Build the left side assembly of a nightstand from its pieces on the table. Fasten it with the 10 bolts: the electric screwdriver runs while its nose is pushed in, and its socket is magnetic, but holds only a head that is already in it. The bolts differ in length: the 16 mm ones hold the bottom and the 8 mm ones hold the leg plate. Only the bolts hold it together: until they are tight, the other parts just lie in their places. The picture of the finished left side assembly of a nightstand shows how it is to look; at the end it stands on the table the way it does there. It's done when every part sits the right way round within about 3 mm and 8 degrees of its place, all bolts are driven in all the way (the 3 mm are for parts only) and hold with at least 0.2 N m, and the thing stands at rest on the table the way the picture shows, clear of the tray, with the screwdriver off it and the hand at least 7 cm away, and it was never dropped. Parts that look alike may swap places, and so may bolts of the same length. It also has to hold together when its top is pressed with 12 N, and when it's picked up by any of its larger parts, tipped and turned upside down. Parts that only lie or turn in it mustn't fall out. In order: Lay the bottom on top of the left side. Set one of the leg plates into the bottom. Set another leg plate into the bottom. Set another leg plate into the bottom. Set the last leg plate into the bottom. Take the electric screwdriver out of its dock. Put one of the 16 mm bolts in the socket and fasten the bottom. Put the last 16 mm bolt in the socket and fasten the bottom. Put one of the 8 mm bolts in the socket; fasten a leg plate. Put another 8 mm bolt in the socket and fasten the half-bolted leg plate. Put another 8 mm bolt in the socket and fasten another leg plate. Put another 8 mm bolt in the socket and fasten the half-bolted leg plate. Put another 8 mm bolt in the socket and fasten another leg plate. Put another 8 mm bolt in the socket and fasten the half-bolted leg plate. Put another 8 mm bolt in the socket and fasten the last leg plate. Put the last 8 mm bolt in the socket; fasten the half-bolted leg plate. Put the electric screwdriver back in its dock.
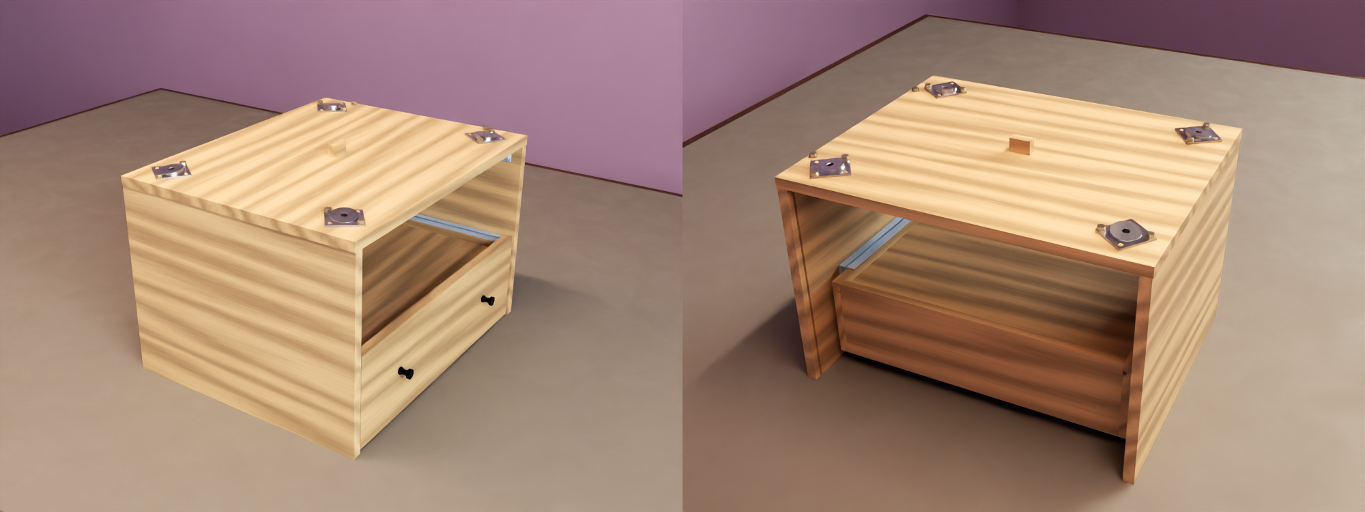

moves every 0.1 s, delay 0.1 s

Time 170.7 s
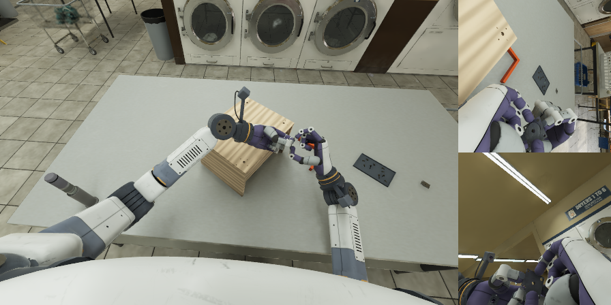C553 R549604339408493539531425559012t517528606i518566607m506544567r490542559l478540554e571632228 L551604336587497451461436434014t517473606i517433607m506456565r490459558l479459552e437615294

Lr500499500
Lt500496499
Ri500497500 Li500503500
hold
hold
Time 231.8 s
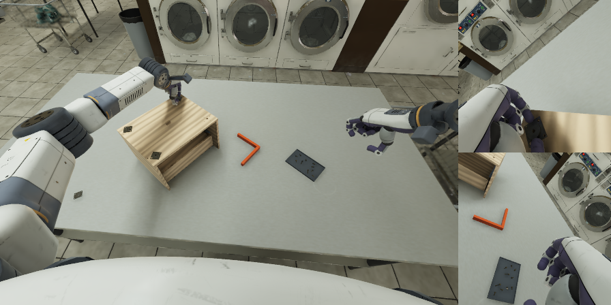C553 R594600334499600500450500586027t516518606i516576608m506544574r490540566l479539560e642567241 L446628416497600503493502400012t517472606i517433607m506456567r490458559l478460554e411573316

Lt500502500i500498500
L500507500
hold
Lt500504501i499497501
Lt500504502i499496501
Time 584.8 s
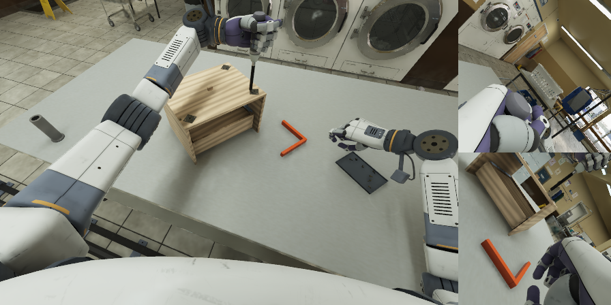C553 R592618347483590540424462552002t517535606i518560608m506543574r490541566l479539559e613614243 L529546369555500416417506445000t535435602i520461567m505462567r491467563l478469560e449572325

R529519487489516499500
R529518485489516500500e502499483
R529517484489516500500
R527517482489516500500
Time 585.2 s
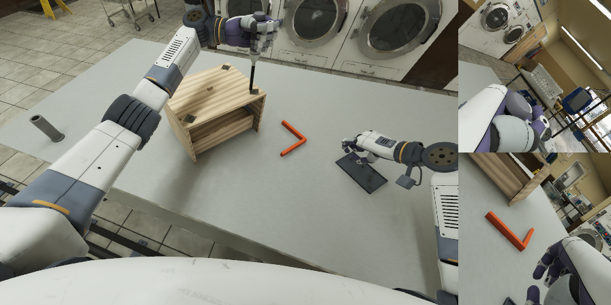C553 R605626341491595529439472574002t517535606i518560608m506543574r490541566l479539559e615613236 L529546369555500416417506445000t535435602i520461567m505462567r491467563l478469560e449572325

R528516481490517500500 Li500493489
R527515481490517500500 Lt499497498
R526514481491516499500
R525514482492514499500
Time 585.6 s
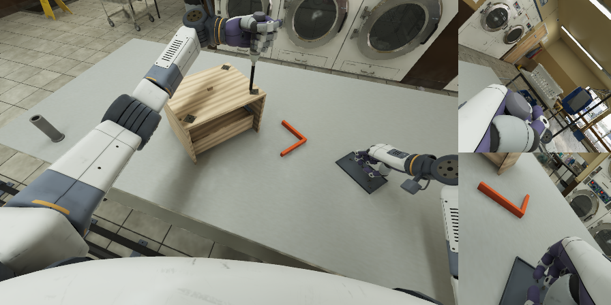C553 R616633333496599516459484590002t517535606i518560608m506543574r490541566l479539559e615612229 L529546369555500416417506445000t535435602i520461567m505462567r491467563l478469560e449572325

R520515484493512499500 Li501493489
R514515489495508500500
R507514494497505500500
R503513497 Ll500492487
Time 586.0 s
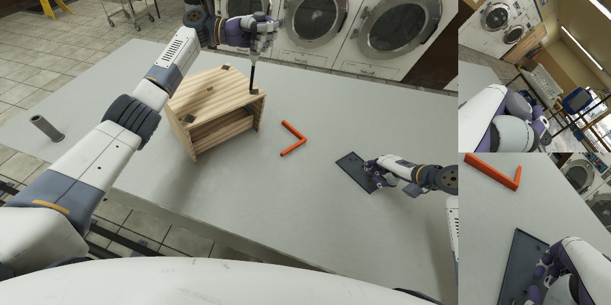C553 R624639327498600508473492596002t517535606i518560608m506543574r490541566l479539559e615611224 L529546369555500416417506445000t535435602i520461567m505462567r491467563l478469560e449572325

R500512499
R500509500
R500505500
hold
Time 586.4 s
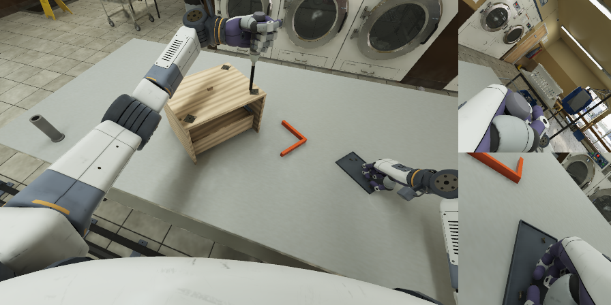C553 R624644326498600507474493596002t517535606i518560608m506543574r490541566l479539559e614612223 L529546369555500416417506445000t535435602i520461567m505462567r491467563l478469560e449572325

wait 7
Ll500492488
hold
hold
Li502493489
hold
Lm499492490
Li501493489
hold
hold
hold
Lm500492490
hold
Ll501492488
hold
hold
Lt498497498
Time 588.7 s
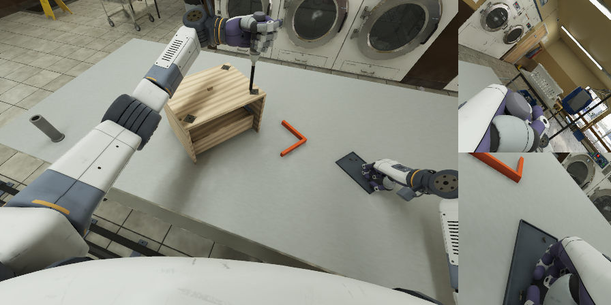C553 R624644326498600507474493596002t517535606i518560608m506543574r490541566l479539559e614612223 L529546369555500416417506445000t535435602i520461567m505462567r491467563l478469560e449572325

Li500493489
Ll500492488
Lt499497498
Lm500492490
Li501493489
Ll499490487
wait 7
Lt500497498
hold
Li502493489
Ll500489487
hold
hold
hold
hold
Li501493489
Lm501492490
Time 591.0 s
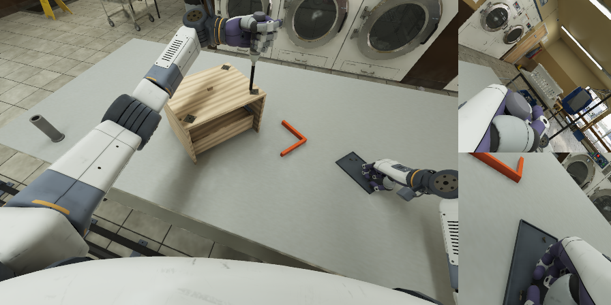C553 R624644326498600507474493596002t517535606i518560608m506543574r490541566l479539559e614612223 L529546369555500416417506445000t535435602i521461567m506462567r491467563l479469560e449572325

hold
hold
Li500493490m500492490l499490487
hold
hold
hold
hold
Lm499492490
hold
hold
hold
hold
Lt499496498
Li501493489
Lm500492490
Lr498490491l499490488
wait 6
Li502493490
Lr499489491
hold
hold
hold
hold
Li501493490
hold
Ll500490487
hold
Lm501492490r499489491
hold
Li500493490
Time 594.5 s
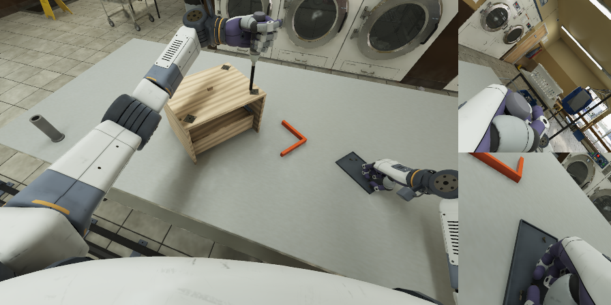C553 R624644326498600507474493596002t517535606i518560608m506543574r490541566l479539559e614612223 L529546369555500416417506445000t535435602i520461567m505462567r491467563l478469560e449572325

Lm500492490
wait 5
Lm499492490
hold
R500501500 Li501493489
R500502500
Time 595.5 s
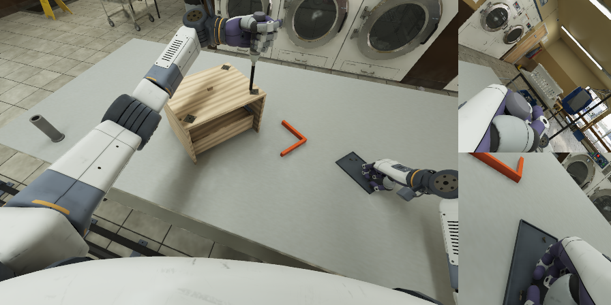C553 R624644326498600507474493596002t517535606i518560608m506543574r490541566l479539559e614612223 L529546369555500416417506445000t535435602i520461567m505462567r491467563l478469560e449572325

R500503500
R500503500
R500504500t500502499i500497499
Rt500503499m500500497r500500497l500500498 Lm500492490
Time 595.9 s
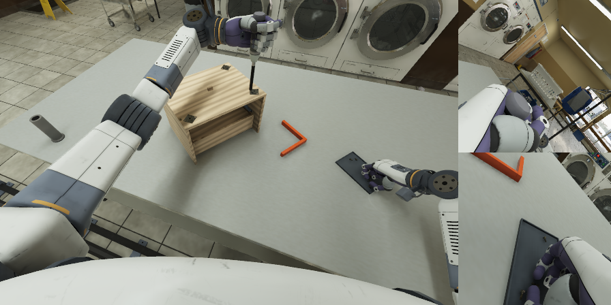C553 R625645326498600507474493596002t517535606i518560608m506543574r490541566l479539559e614613223 L529546369555500416417506445000t535435602i520461567m505462567r491467563l478469560e449572325

R501503500t501504498i501496498l501500497
R502503501t500503499m500500497r500500497
R503503501t500503499m500500497r500500497l501501497 Lt498497497i502493489l499491487
R503503501i500499500m500500497r500500497
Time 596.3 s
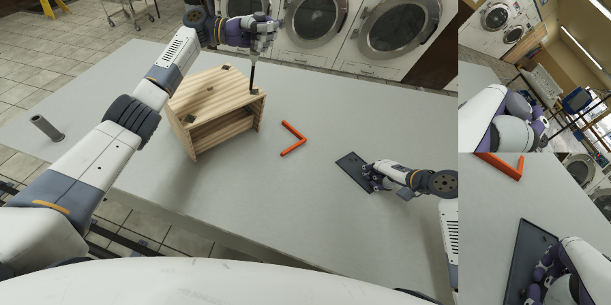C553 R625645326499600507474493596000t518537605i519556606m506543571r490541563l479539557e614612223 L529546369555500416417506445000t535435602i520461567m505462567r491467563l478469560e449572325

R502503502t500502500i500499500m500500497r500500497l500500498
R501503503t500502500i500499500m500500497r500501497l500500498
R501503504i500498500m500500497 Lt499497498
R501503504t500502500m500501498r500501498l500501499
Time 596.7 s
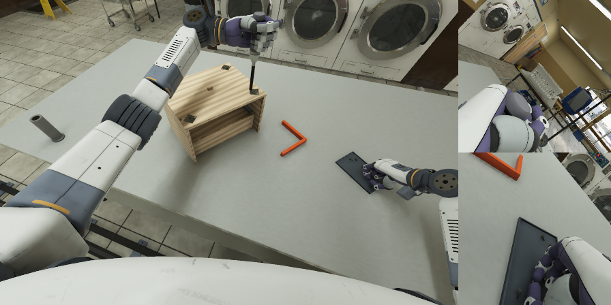C553 R626645327498600507474493596000t518539605i519555606m506543567r490541559l479539554e614612224 L529546369555500416417506445000t534435601i521461567m505462567r491467563l478469560e449572325

Rt500502500i500498500m500501498l500501499 Li501493490
R500502500m500501499r499501499
Rm500501499l500501499 Ll500490487
Rr500501499 Lt499497499
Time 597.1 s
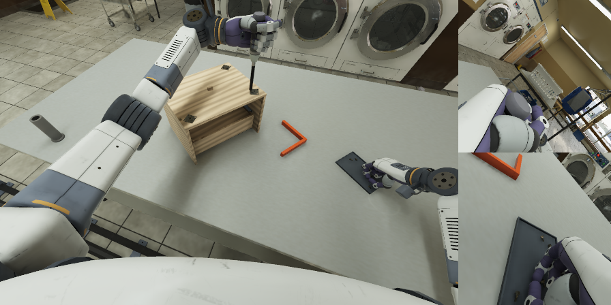C553 R626645328498600507474493596000t518540605i519554606m506544564r490542558l479540552e614612225 L529546369555500416417506445000t534435601i521461567m505462567r491467563l478469560e449572325

R500503500i500498499
hold
hold
Li500493490
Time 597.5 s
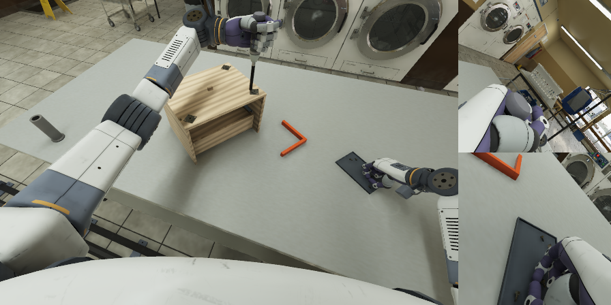C553 R626645328498600507474493596000t518540605i519554606m506545563r490543557l478541552e614612225 L529546369555500416417506445000t534435602i520461567m505462567r491467563l478469560e449572325

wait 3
Lt500496498
Re520481491 Lm501492490
hold
Rt500502500
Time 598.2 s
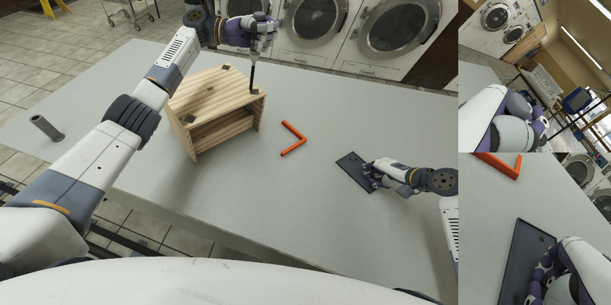C553 R626645328498600507474493596000t518540605i519554606m506545563r490543557l478541552e617610224 L529546369555500416417506445000t535435602i520461567m506462567r491467563l478469560e449572325

Ri500498500 Li501493489m500492490
Lt499496497
hold
Rt500503499
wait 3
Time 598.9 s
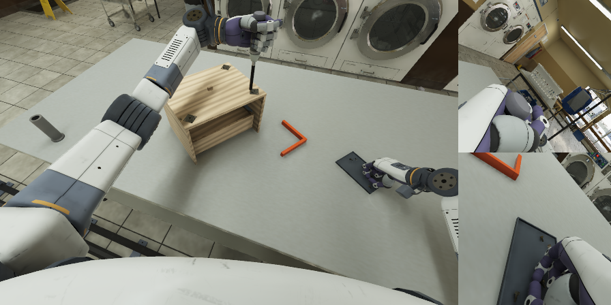C553 R626645328498600507474493596000t518540605i519554607m506545563r490543557l478541552e620607223 L529546369555500416417506445000t535435602i520461567m506462567r491467563l478469560e449571325

Li502493490m499492490
Lt499497497l499491487
hold
hold
hold
hold
Lt499497499i501493490
Ll500490487
Lm500492490
hold
hold
Li500493489
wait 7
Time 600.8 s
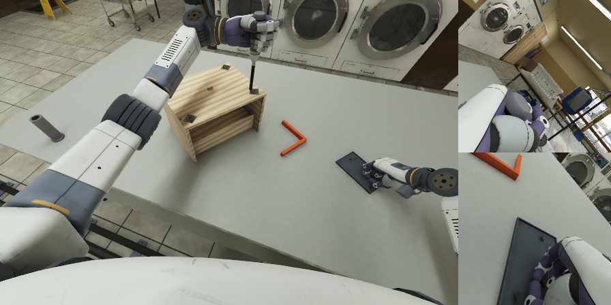C553 R626645328498600507474493596000t518540605i519554607m506545563r490543557l478541552e620607223 L529546369555500416417506445000t535435602i520461567m505462567r491467563l478469560e449571325

hold
Li501493490
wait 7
Li502493489
hold
hold
L501500500
R499502500 L502501500
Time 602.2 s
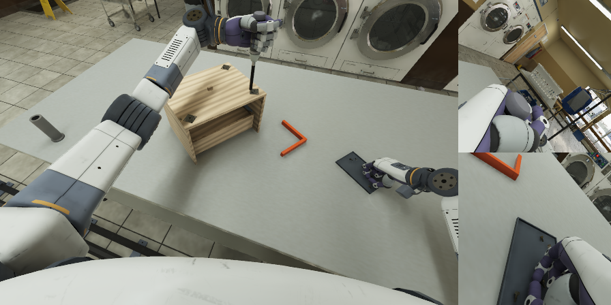C553 R626645328498600507474493596000t518540605i519554607m506545563r490543557l478541552e620607223 L529546369555500416417506445000t535435602i521461567m505462567r491467563l478469560e449571325

R499501500 L502502500m501492490r499490490
R500500500 L501503500i501493490l499491487
R500497500 L500503500
R500494500i500497499 L500503500m500492490
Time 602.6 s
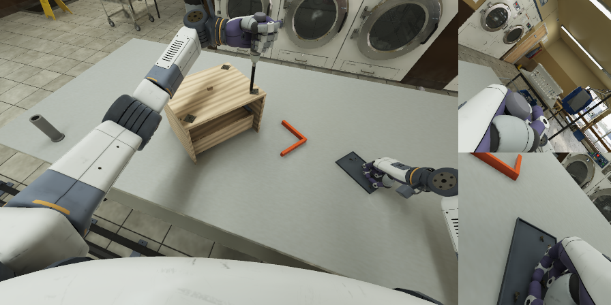C553 R626645328498600507474493596000t518540605i519554607m506545563r490543557l478541552e619607223 L530547369555500416417506445000t535435602i521461567m506462567r491467563l478469560e449572325

R500492500 L500503500
R500491499 L500503500i500493490r499489491
R500492500t500504498 L500503500
R500494500 L500503500
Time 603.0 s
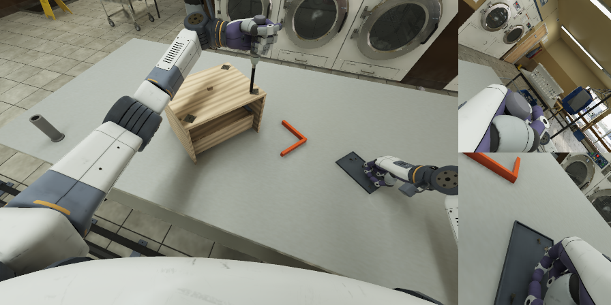C553 R626642328498600507474493596000t518540605i519554607m506545563r490543557l478541552e620606223 L530548369555500416417506445000t535435602i520461567m506462567r491467563l478469560e450572324

R500496501 Lm499492490
R500497500 Ll500490487
hold
hold
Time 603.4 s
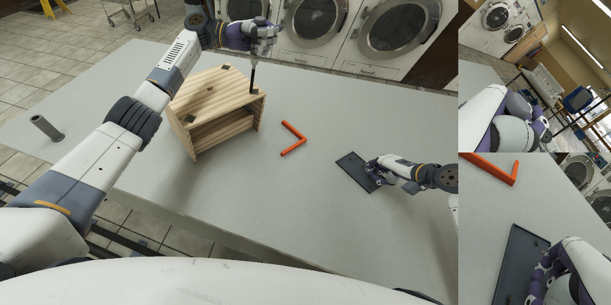C553 R626640328498600507474493596000t518541605i519554607m506545563r490543557l478541552e621606223 L530549369555500416417506445000t535435602i520461567m505462567r491467563l478469560e450573324

hold
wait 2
Lt499496497i501493489l500491488
R500500500 L500500499
L500503499
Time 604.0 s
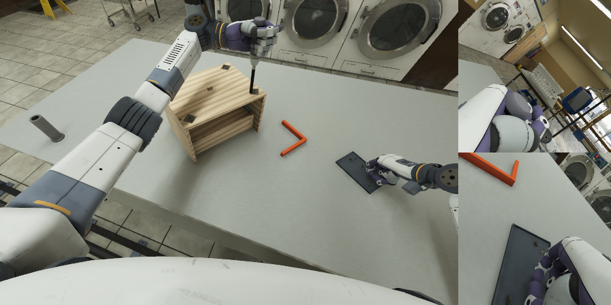C553 R626640328498600507474493596000t518541605i519554607m506545563r490543557l478541552e621606223 L530549369555500416417506445000t535435602i520461567m505462567r491467563l478469560e450573324

L500506500m500492490
L500508500
L500509501r498489491
L500509501
